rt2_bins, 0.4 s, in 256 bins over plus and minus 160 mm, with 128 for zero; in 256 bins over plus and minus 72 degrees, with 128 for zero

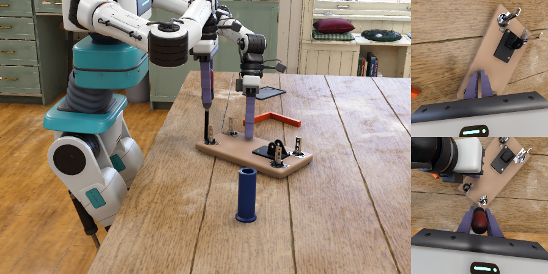R 350 -146 154, 5 -1 -100, -8 -100 0, 33. L 469 -124 39, 0 -31 -95, 0 -95 31, 9. Base. Camera 485 -1640 619, -9 93 -36, 100 10 1

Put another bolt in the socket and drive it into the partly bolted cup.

0 128 128 127 128 128 128 255 128 128 128 128 128 128 236 128 128 128
